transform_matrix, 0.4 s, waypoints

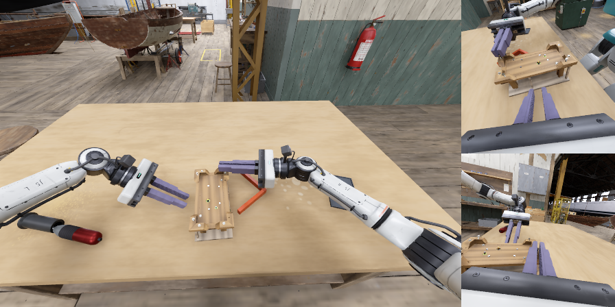R 527 11 867, 17 98 -11, 98 -17 -1, 6. L 441 140 804, -7 -76 -65, -100 9 0, 20. Base. Camera 153 -3 1275, 73 -2 -68, -3 -100 0
right matrix: 0.029 0.985 0.171 0.527 0.102 -0.173 0.980 0.011 0.994 -0.011 -0.106 0.867; gripper: 0.006
left matrix: -0.056 -0.996 -0.067 0.441 -0.643 0.088 -0.761 0.140 0.764 0.001 -0.645 0.804; gripper: 0.020
base: 0.000 0.000 0.000

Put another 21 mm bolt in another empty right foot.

right matrix: 0.029 0.985 0.172 0.527 0.102 -0.174 0.979 0.011 0.994 -0.011 -0.106 0.861; gripper: 0.022
left matrix: -0.056 -0.996 -0.067 0.441 -0.643 0.088 -0.761 0.140 0.764 0.000 -0.645 0.804
